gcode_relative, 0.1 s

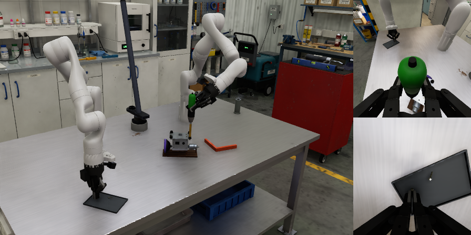R 501 -545 28, 0 0 -100, 99 10 0, 2. L 452 5 277, -21 -80 -56, -97 25 1, 34. Camera 1560 -1043 804, -71 61 -36, 64 77 4

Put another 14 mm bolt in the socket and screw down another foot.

T1 G91 G1 X0.0 Y0.0 Z0.0 A0.0 B0.0 C0.0 S0.2
T2 G91 G1 X0.0 Y0.0 Z0.0 A0.0 B0.0 C0.0 S0.4
